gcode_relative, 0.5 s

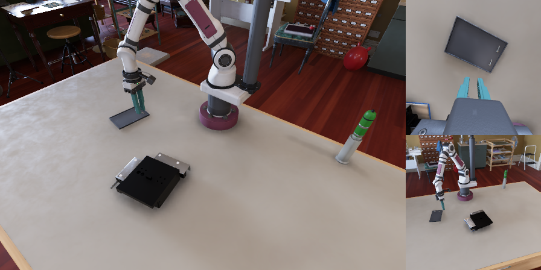R 223 -244 69, 0 3 -100, -99 -16 -1, 18. Camera 693 424 652, -59 -43 -68, -60 80 1

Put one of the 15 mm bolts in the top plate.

G91 G1 X-33.5 Y-25.6 Z-32.4 A-0.9 B-0.7 C-11.7 S17.6
